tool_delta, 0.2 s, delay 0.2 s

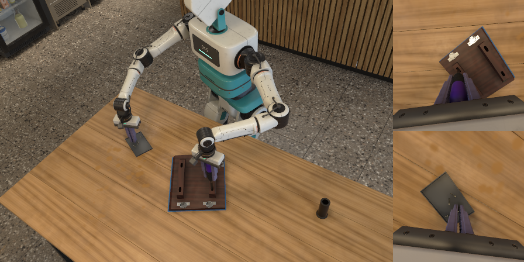R -489 1464 1311, 0 100 1, -97 0 23, 6. L -75 1329 949, 0 100 1, -86 0 52, 31. Base. Camera 1479, -8 74 67, 99 10 0

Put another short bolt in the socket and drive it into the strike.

R503501500499501500506 L500499503500500500492 B500500500
